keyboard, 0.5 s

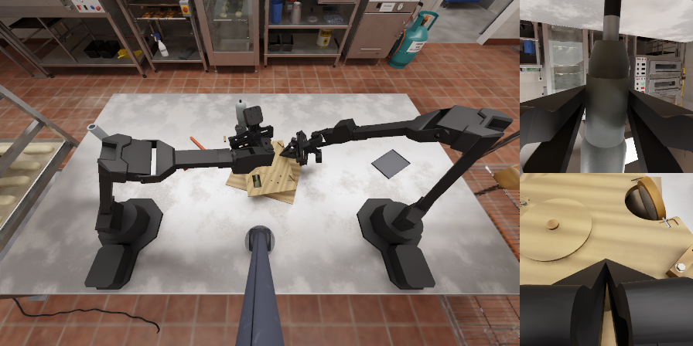R 97 603 439, -74 67 8, 12 0 99, 0. L -65 457 466, -42 25 87, -91 -6 -42, 29. Head 0 60. Camera 1412, 0 87 50, 100 0 0

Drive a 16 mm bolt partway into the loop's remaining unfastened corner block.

L> d1 f2 w1 x10
